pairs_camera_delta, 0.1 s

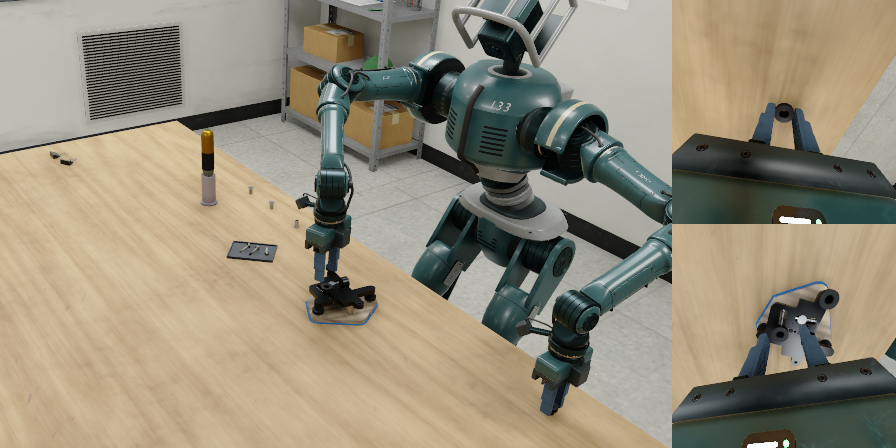R -21 101 1597, -6 88 48, 53 -37 76, 42. L 402 334 1365, -6 88 48, 78 -26 57, 25. Base. Camera 948, 6 -88 -48

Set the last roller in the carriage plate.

R: position x=-9 y=-15 z=+35 rotation rx=-0.1 ry=+1.8 rz=+0.9 grip=-6 | L: position x=-9 y=-17 z=+0 grip=-6 | base forward=+0 left=+0 turn_left=+0.0
